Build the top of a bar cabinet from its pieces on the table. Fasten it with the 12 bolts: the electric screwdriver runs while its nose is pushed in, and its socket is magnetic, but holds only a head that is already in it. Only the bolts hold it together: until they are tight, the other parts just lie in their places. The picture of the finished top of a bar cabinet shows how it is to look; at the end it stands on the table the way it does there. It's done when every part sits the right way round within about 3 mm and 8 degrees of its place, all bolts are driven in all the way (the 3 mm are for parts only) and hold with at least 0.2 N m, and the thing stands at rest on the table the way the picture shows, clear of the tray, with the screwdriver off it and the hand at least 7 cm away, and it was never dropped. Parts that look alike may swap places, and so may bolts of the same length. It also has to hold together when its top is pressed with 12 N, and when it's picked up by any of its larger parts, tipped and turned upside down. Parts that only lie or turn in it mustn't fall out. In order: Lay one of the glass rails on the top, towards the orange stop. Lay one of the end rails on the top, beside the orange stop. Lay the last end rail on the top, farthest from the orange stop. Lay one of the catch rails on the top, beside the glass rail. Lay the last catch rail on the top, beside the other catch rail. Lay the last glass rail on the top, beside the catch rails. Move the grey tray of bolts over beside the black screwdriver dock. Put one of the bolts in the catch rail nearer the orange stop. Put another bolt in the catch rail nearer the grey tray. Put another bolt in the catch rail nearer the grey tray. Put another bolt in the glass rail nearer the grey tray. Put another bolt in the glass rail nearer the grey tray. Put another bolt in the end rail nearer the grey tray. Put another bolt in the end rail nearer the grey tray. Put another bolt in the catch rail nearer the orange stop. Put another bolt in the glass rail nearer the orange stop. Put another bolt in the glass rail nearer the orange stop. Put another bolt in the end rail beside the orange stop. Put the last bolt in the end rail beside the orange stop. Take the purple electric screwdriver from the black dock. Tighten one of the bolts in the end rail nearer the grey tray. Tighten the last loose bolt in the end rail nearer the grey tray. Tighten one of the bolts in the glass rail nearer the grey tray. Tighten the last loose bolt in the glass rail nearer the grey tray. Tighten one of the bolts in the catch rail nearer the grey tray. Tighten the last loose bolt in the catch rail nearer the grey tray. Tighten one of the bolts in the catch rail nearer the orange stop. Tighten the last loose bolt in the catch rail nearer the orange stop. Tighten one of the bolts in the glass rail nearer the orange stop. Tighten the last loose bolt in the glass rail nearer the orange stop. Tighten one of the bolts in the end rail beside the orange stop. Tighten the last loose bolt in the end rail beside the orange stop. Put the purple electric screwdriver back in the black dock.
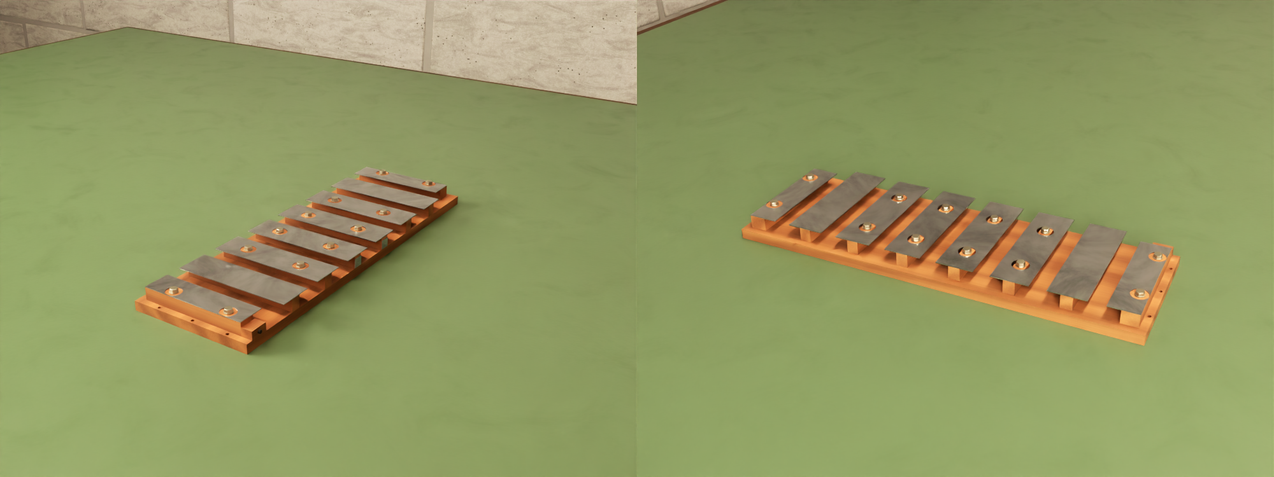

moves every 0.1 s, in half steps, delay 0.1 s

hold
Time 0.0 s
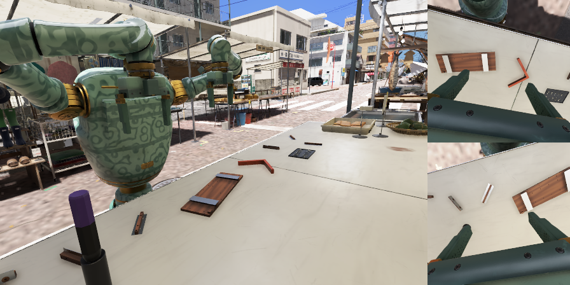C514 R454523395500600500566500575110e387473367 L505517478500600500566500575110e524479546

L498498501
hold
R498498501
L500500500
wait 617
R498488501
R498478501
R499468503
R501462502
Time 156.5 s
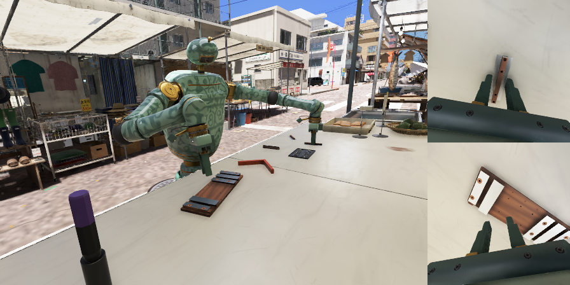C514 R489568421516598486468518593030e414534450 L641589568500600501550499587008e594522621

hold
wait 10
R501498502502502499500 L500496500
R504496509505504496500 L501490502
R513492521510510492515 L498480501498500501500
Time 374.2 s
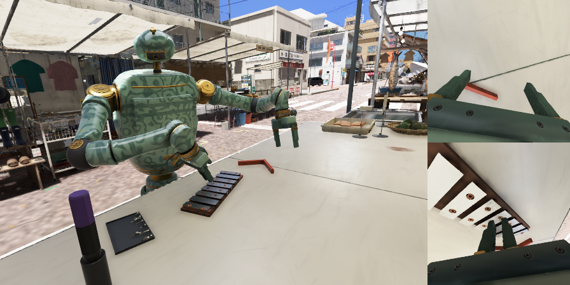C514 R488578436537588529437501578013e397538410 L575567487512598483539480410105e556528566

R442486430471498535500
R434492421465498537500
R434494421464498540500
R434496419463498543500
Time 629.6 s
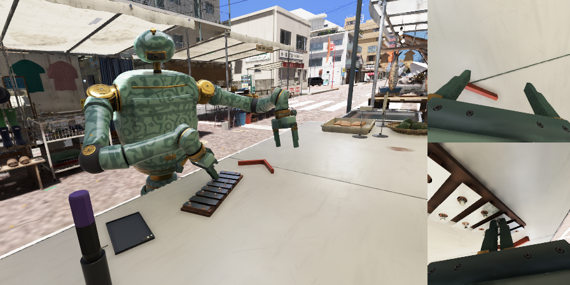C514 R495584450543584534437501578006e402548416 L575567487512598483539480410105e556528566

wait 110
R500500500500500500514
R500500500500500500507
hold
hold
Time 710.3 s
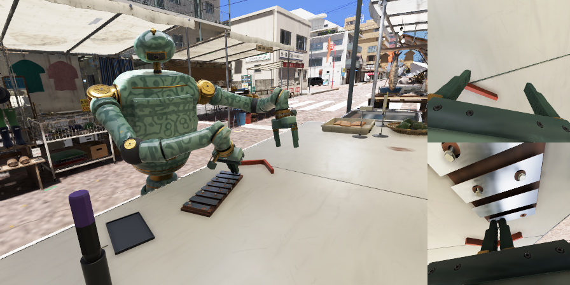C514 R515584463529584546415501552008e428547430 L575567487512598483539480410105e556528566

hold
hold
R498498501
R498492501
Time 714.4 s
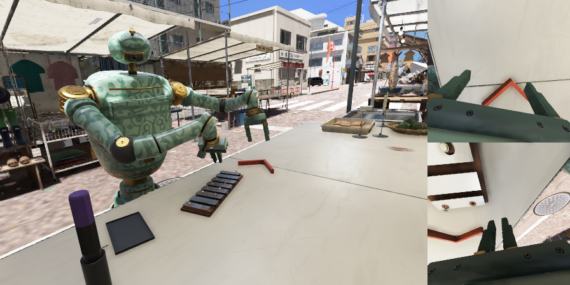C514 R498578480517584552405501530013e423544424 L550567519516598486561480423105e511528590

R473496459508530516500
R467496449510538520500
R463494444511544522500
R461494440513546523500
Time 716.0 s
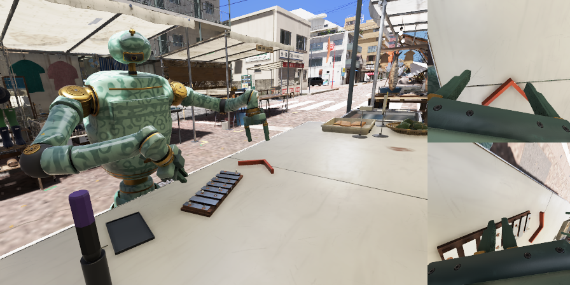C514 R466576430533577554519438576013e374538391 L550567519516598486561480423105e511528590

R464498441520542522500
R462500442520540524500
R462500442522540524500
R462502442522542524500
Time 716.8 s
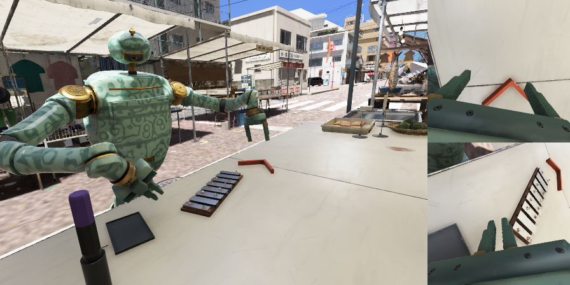C514 R449577403542572555577439521013e355530388 L550567519516598486561480423105e511528590

R459506441525538525500
R462506442525538525500
R462506442525540525500
R463506444525538525500
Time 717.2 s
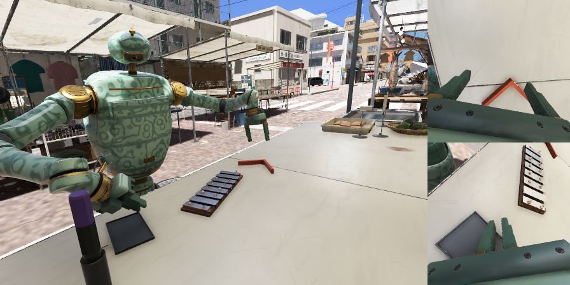C514 R440578390545569556588455485013e350528389 L550567519516598486561480423105e511528590

R463506444525538525500
R462508442527538524500
R462510442527536524500
R465510445524534523500
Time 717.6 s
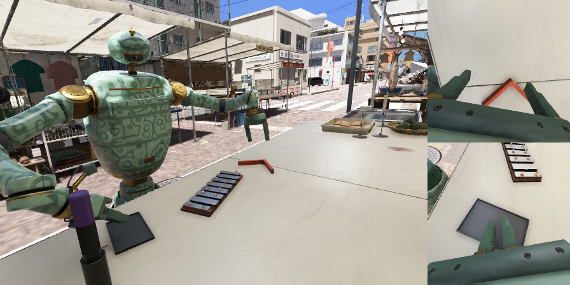C514 R433580378549567556586475456013e349526388 L550567519516598486561480423105e511528590

R470510452523530519500
R477514464517524515500
R484516476511516511500e510516503
R490512487507508506500
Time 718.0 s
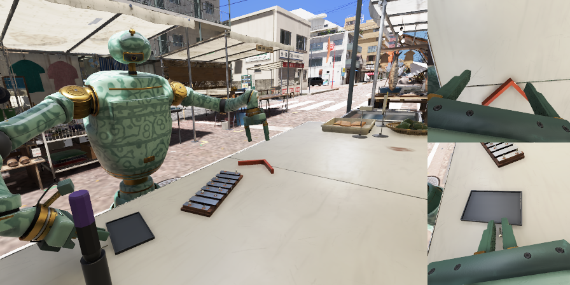C514 R426582367552565556575496434013e351527388 L550567519516598486561480423105e511528590

R494510496
hold
hold
R500500500
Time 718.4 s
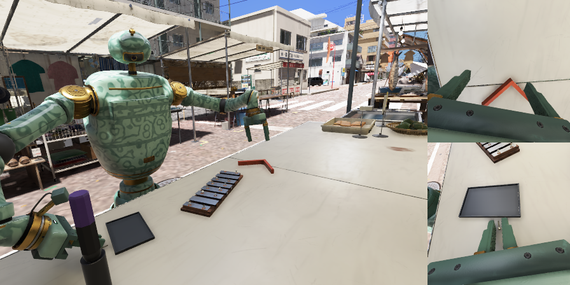C514 R425585366552564556573500431013e352529389 L550567519516598486561480423105e511528590

hold
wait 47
R499502503e497510503
R500506504500502500500
R500508504
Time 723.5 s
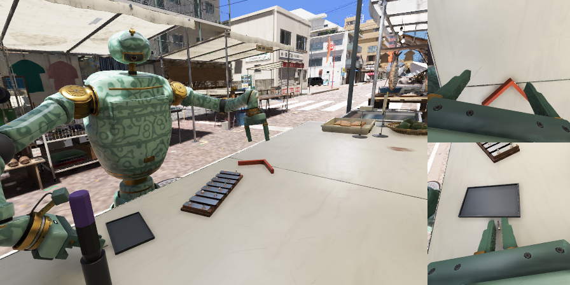C514 R425585366552564556573500431013e352530389 L550567519516598486561480423105e511529590

R497506503e498510505
R497506503
R498506501
R500506500
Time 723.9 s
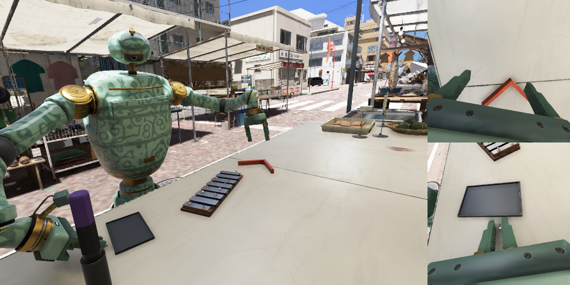C514 R425587367553564555572500431013e351532390 L550567519516598486561480423105e511528590

R500508500
R500508500
R500506500
R500500500
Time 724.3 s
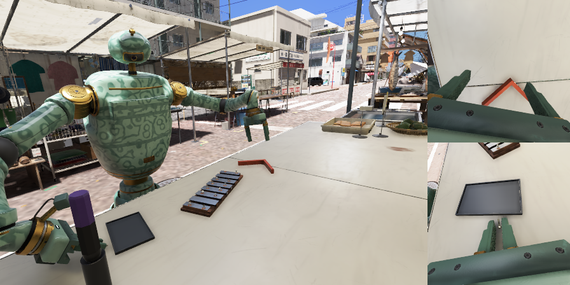C514 R425588366553564555572500431013e352533390 L550567519516598486561480423105e511528590

hold
hold
hold
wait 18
R498500501500500500487
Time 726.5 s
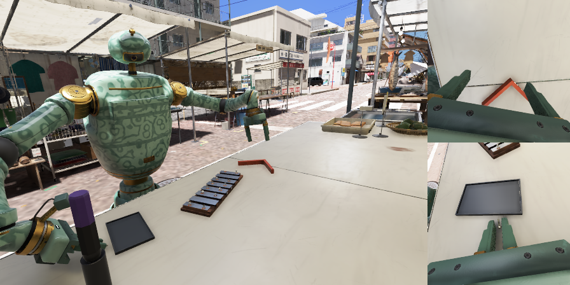C514 R425588366553564556572500431013e352533390 L550567519516598486561480423105e511528590

hold
hold
hold
R501498502
R501494502
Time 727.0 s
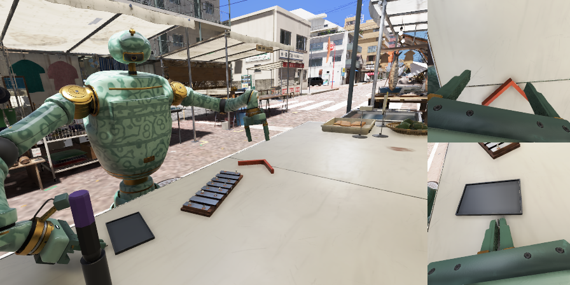C514 R425588366553564556572500431006e352533390 L550567519516598486561480423105e511528590

R501486502
R505476507497498497500
R512470515491496495500
R520468529486490491500
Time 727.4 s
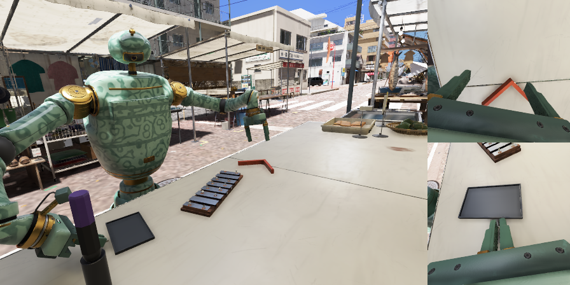C514 R426584368553565554573497432006e349531390 L550567519516598486561480423105e511528590

R530470544479484485500
R542476557471478481500
R551482564466476479500
R556486571463472478500
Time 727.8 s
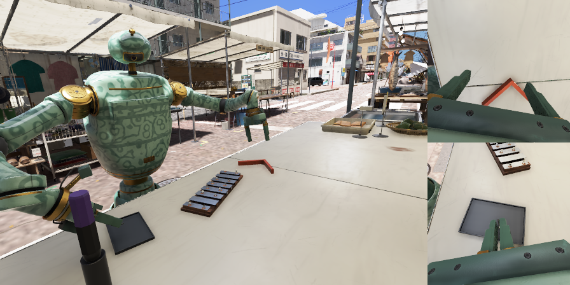C514 R436579380554569548581474448006e345529391 L550567519516598486561480423105e511528590

R555488573463472478500
R555486575463470478500
R552486572461470479500
R552490572462470480500
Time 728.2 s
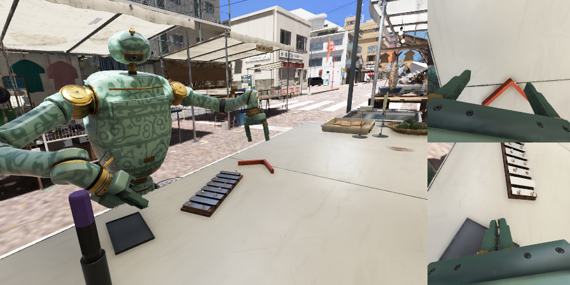C514 R448576396555574539583449479006e347532391 L550567519516598486561480423105e511528590

R553494574463470482500
R552496572462468485500
R552496572460468486500
R555494573460468486500
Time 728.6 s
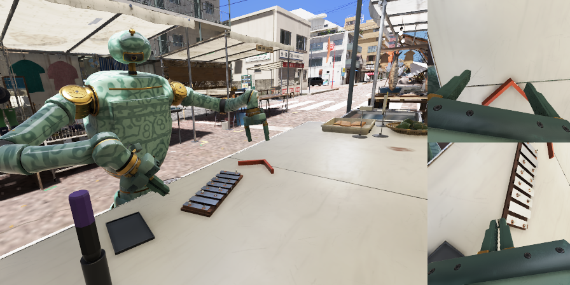C514 R460575412556577530577438516006e357537391 L550567519516598487561480423105e511528590

R556492572463468487500
R556494572461468489500
R556496572460466490500
R558498572460466490500
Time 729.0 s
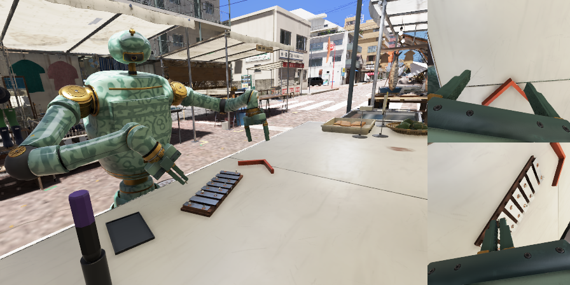C514 R473574428556580521563443553006e374542393 L550567519516598487561480423105e511528590

R558500572462466491500
R554502571461466494500
R549502571462466496500
R551502575462466496500
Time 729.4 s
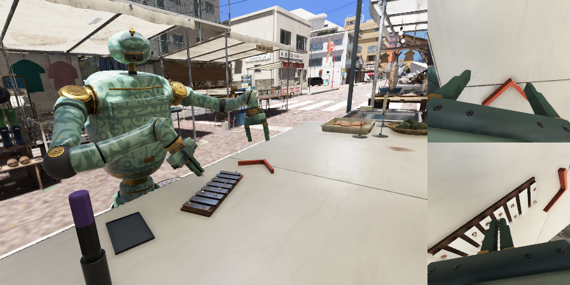C514 R484575442556582512545458579006e390543397 L550567519516598487561480423105e511528590

R553504574462466496500
R553506576461464498500
R550508573463466499500
R544510562468470500500
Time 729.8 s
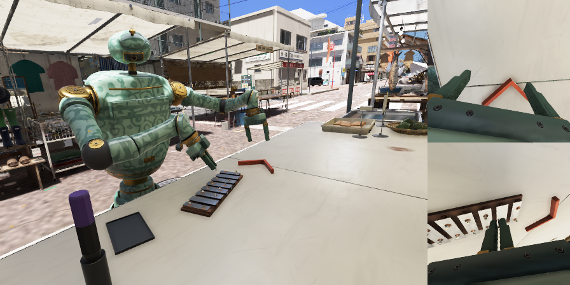C514 R497577461555584502517487598006e414541411 L550567519516598487561480423105e511528590

R538512552472474500500
R527514535481482501500
R516514519489490500500
R507512508496496500500
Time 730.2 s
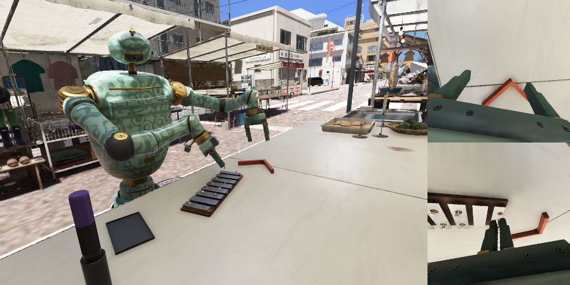C514 R504580469555584496503503600006e423540420 L550567519516598486561480423105e511528590

R501508504
R498504501
hold
hold
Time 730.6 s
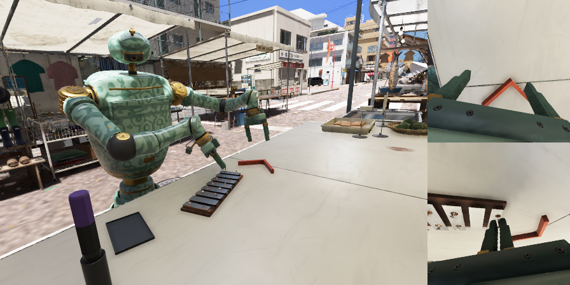C514 R504581469555584496502504600006e423540420 L550567519516598486561480423105e511528590

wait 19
R500502500
R501506502
R499506503
R498504501
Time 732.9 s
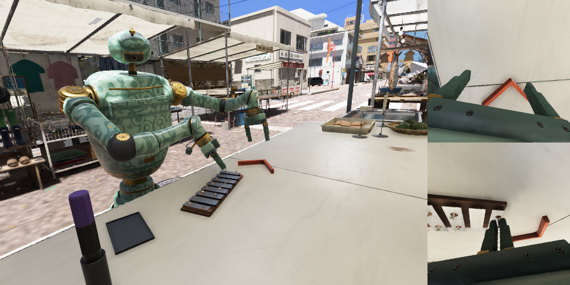C514 R504582470555584496502503600006e423541421 L550567519516598486561480423105e511528590

R498506501
R500506500
R500506500
R498504501
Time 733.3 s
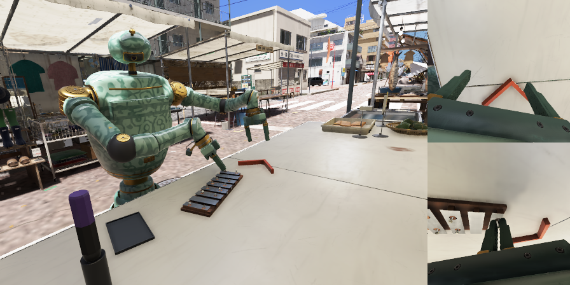C514 R504583470555584496502503600006e423542421 L550567519516598486561480423105e511528590

R498502501
hold
hold
hold
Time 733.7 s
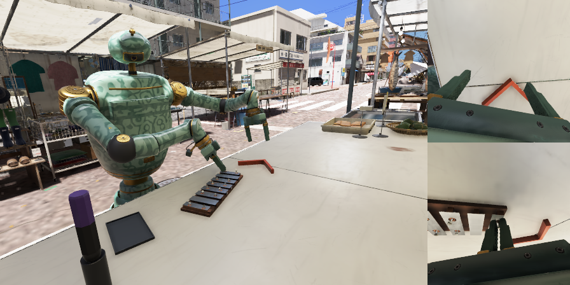C514 R504584470555584496502503600006e423542421 L550567519516598486561480423105e511528590

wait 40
R500500500500498500515
R500500500500498500507
hold
R498498501
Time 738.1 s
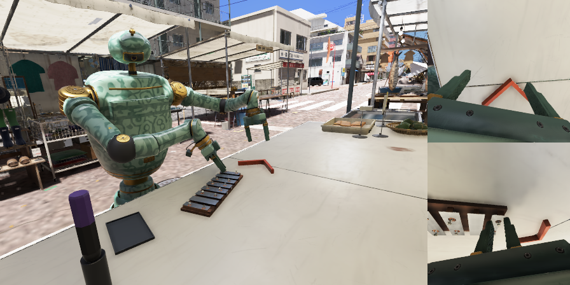C514 R504584470555584496501503600013e422542421 L550567519516598486561480423105e511528590

R498496501
R498490501
R498484501
R498478501
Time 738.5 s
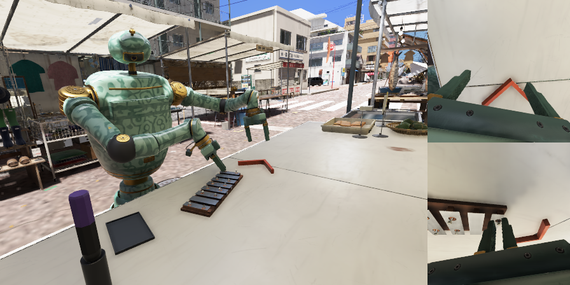C514 R504583470555584496501503600013e423541421 L550567519516598486561480423105e511528590

R500476500
R500478500
R501484502
R501490502
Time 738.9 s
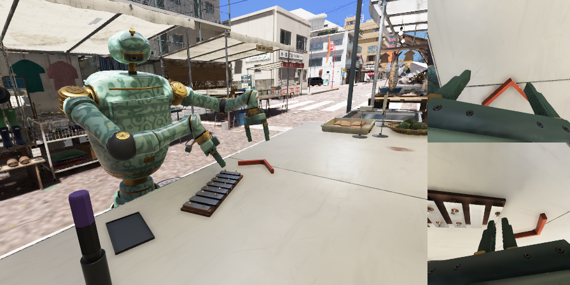C514 R504579470555584496501503600013e423540420 L550567519516598486561480423105e511528590

hold
hold
hold
hold
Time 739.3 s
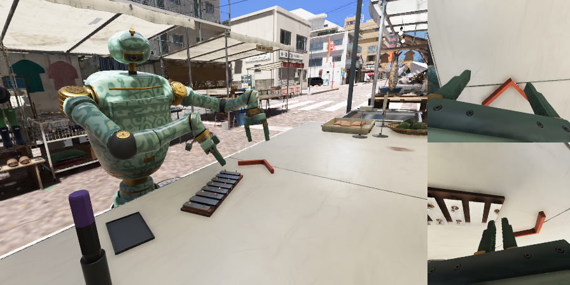C514 R504577470555584496501503600013e424539420 L550567519516598486561480423105e511528590

hold
hold
B500500507
B500500521
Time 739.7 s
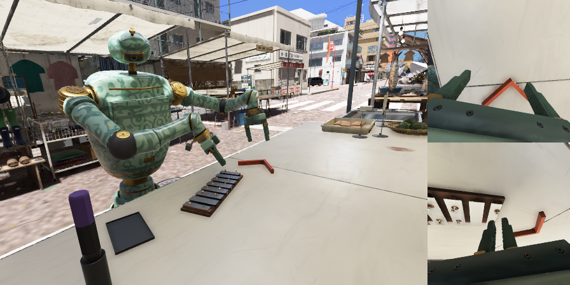C514 R504577470555584497501503600013e425539420 L550567519516598486561480423105e510528591

B500500538
B499500551
B499500558
B500499557
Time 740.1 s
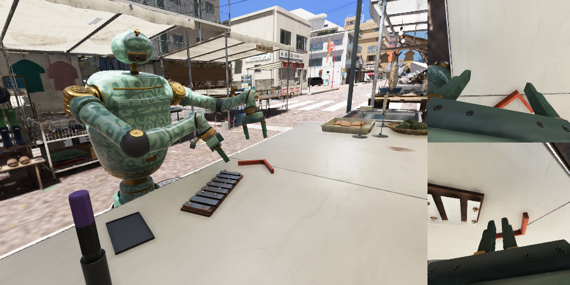C514 R510578486555584504488503599013e439539427 L549567540517598489570480432105e499528608

B500499550
B500500537
B500500519
hold
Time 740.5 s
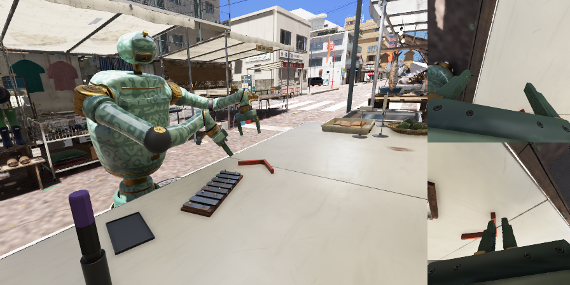C514 R514578502554584510476503597013e449539433 L546567561519598491578480441105e490528619

hold
hold
hold
hold
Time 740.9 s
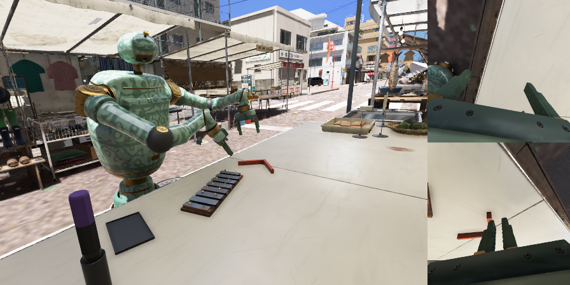C514 R514577503554584511475503597013e450539433 L545567562519598491579480442105e489528620

hold
hold
hold
hold
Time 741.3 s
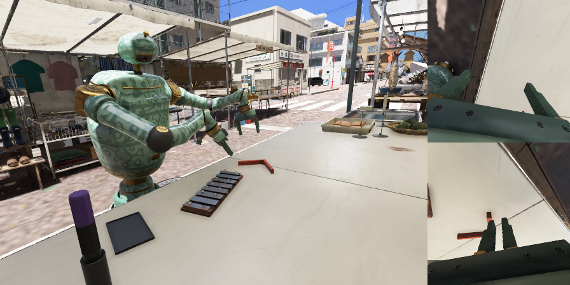C514 R514577503554584511475503597013e450539433 L545567562519598491579480442105e489528620

hold
hold
R497498499
R494496491
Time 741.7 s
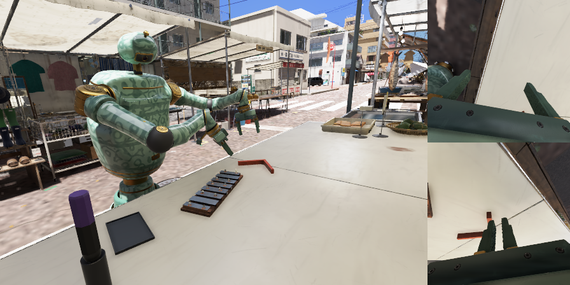C514 R514578503554584511475503597013e450539433 L545567562519598491579480442105e489528620

R489492478501502502504
R482488460501504504500
R477484442500504506504
R471480427501504508500
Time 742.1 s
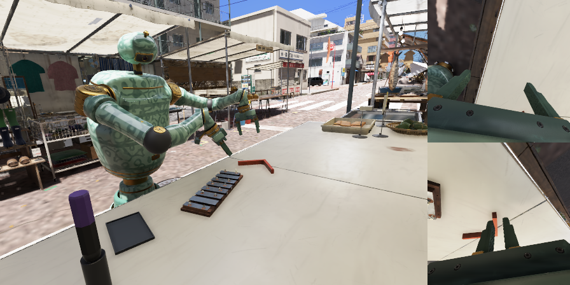C514 R512576498553584510477503597017e448539429 L545567562519598491579480442105e489528620

R466478419502506510505
R462476414502506510500
R460476415501506508504
R460476415499506509500
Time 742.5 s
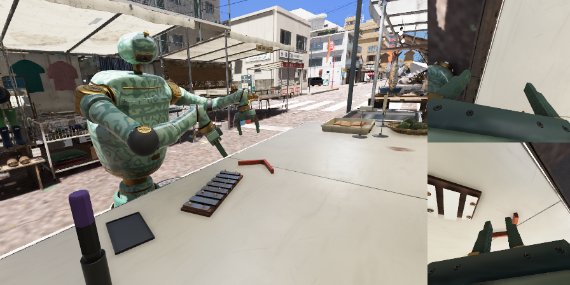C514 R505571480548587510480500598026e441535414 L545567562519598491579480442105e489528620

R460474415500506511504
R463474416502506510500
R463476416502506510505
R463476416500506511500
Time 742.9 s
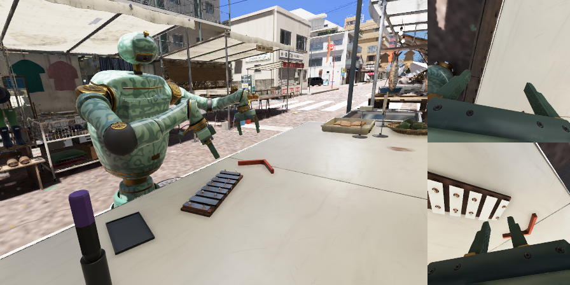C514 R496566461543590508485498599034e430529400 L545567562519598491579480442105e489528620

R464478415500506511504
R466478414502508510500
R464476415502508510504
R464474415499506509500
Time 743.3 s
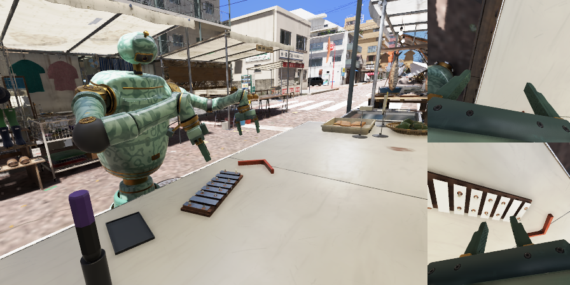C514 R487560440536593507491496599047e413521388 L545567562519598491579480442105e489528620

R465474417499506509505
R464474413499506509500
R462474414500506511500
R464478413500506511500
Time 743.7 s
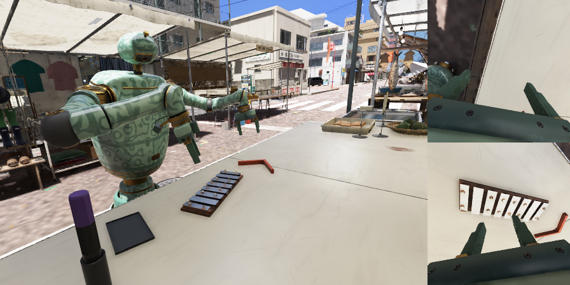C514 R479555421530595506495496600052e400515382 L545567562519598491579480442105e489528620

R465478411499508509500
R464476413499508509500
R464476413499506509500
R463476411499506509500
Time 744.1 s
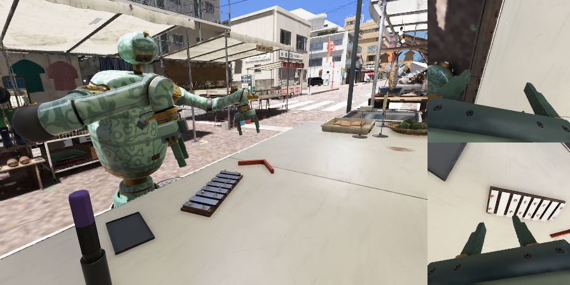C514 R472550404524597505501495600052e391512381 L545567562519598491579480442105e489528620

R462478414499506509500
R463476416499508509500
R463474416499508509500
R463476418499506509500
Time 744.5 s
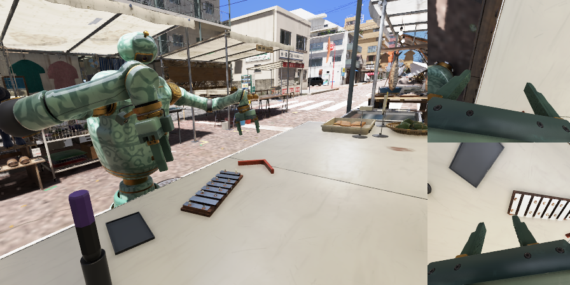C514 R464545385518598504506495600052e384509380 L545567562519598491579480442105e489528620

R464474415497506510500
R464476415497508510500
R464476415497508508500
R465476417497506508500
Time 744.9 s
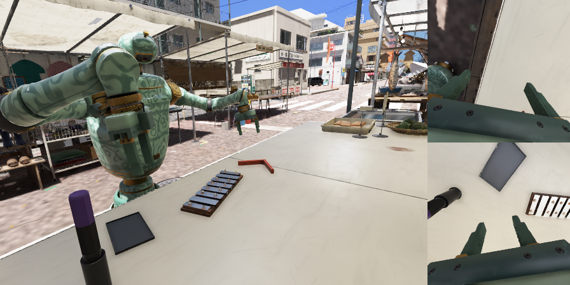C514 R456540366512599503511496599052e382506380 L545567562519598491579480442105e489528620

R466474419497506510500
R465474417497508510500
R466474413497508508500
R469478422497506508500
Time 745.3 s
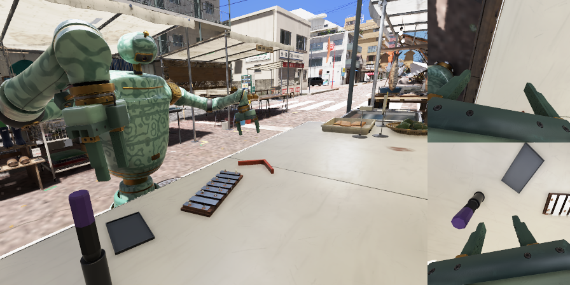C514 R447533345505600502517497598052e388502380 L545567562519598491579480442105e489528620

R475482437496504506500
R482486455496504506500
R489492472
R495496487
